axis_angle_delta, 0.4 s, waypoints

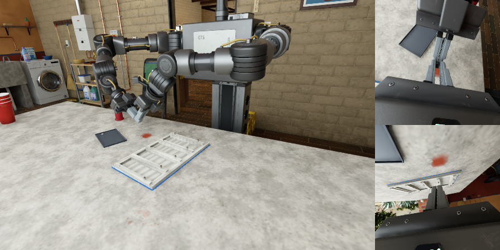R 500 -158 82, 0 77 -64, -100 0 0, 2. L 500 -144 102, 0 -65 -76, -100 0 0, 11. Base. Camera 1031 457 388, -75 -52 -40, -56 83 -3

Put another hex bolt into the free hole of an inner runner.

right position: 0.0 0.0 0.0; gripper: 0.0
left position: 0.0 0.0 0.0; rotation: -0.09 0.28 0.96 0.1; gripper: 0.0
base: 0.0 0.0 0.0
